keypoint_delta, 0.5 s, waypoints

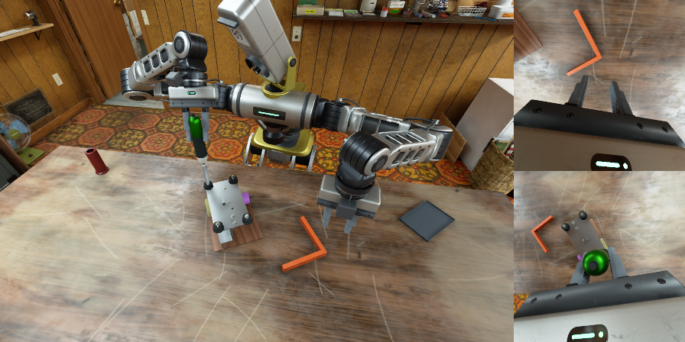R -155 350 508, 0 90 -44, -100 0 0, 31. L 182 464 319, 0 100 0, 94 0 -34, 39. Base. Camera 635, 0 68 73, 100 1 0

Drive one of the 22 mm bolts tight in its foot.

R499505500470502502531501502 L500500500 B500500500
